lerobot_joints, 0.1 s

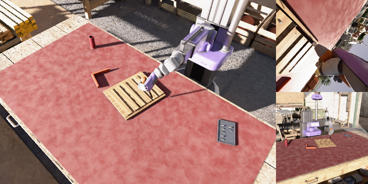R joints -9 104 118 -38 -58 -54, 774 -32 158, 35 -88 -33, 78 47 -42, 0, tips 36 66 101, 19 31 73, 5 29 74, -8 26 69, -20 27 69. Torso joints 400. Base. Camera 1391 502 1092, -48 -41 -77, -64 77 0
{"j1.pos": -8.6, "j2.pos": 104.1, "j3.pos": 118.4, "j4.pos": -37.8, "j5.pos": -58.0, "j6.pos": -54.4, "grip.pos": 0, "thumb_x.pos": 36.3, "thumb_y.pos": 65.6, "thumb_z.pos": 101.1, "index_x.pos": 18.8, "index_y.pos": 31.3, "index_z.pos": 73.5, "middle_x.pos": 5.5, "middle_y.pos": 28.8, "middle_z.pos": 73.8, "ring_x.pos": -8.3, "ring_y.pos": 25.8, "ring_z.pos": 69.1, "little_x.pos": -20.1, "little_y.pos": 27.2, "little_z.pos": 69.2, "t1.pos": 400.0, "forward.pos": 0.0, "left.pos": 0.0, "turn_left.pos": 0.0}

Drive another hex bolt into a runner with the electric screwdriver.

{"j1.pos": -6.8, "j2.pos": 104.0, "j3.pos": 126.8, "j4.pos": -36.0, "j5.pos": -56.8, "j6.pos": -55.8, "grip.pos": 0, "thumb_x.pos": 33.8, "thumb_y.pos": 70.3, "thumb_z.pos": 98.6, "index_x.pos": 19.1, "index_y.pos": 29.6, "index_z.pos": 61.5, "middle_x.pos": 5.5, "middle_y.pos": 28.7, "middle_z.pos": 71.0, "ring_x.pos": -9.0, "ring_y.pos": 28.8, "ring_z.pos": 52.1, "little_x.pos": -17.1, "little_y.pos": 27.2, "little_z.pos": 52.1, "t1.pos": 400.1, "forward.pos": 0.1, "left.pos": 0.1, "turn_left.pos": 0.0}
